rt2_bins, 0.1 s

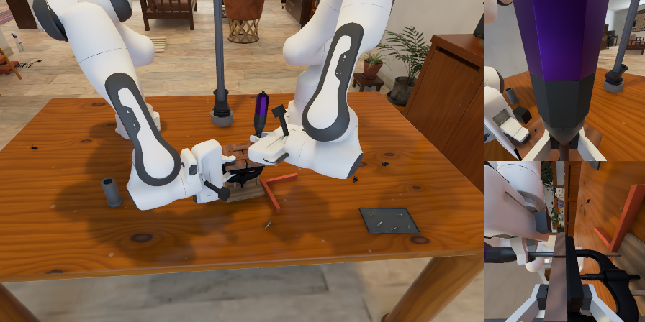R 480 23 133, -40 91 0, 0 0 -100, 34. L 441 101 208, -64 -76 -11, -75 65 -11, 10. Camera 1118 3 669, -78 6 -63, 7 100 1

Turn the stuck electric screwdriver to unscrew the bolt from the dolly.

0 128 128 128 128 128 128 148 128 128 128 128 128 128 255
